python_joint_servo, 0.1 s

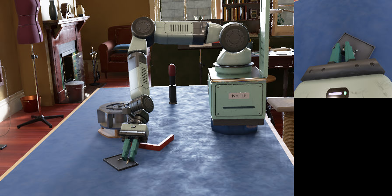R joints 1 80 37 105 -48 -23 149, 393 360 23, 13 81 -57, 99 -15 0, 17. Camera 162 1527 528, 13 -96 -25, -99 -12 -5
arm.servo_j([0.021, 1.400, 0.648, 1.838, -0.845, -0.407, 2.592])
arm.gripper.move(0.017)

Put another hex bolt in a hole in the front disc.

arm.servo_j([0.014, 1.396, 0.641, 1.843, -0.828, -0.420, 2.587])
arm.gripper.move(0.000)
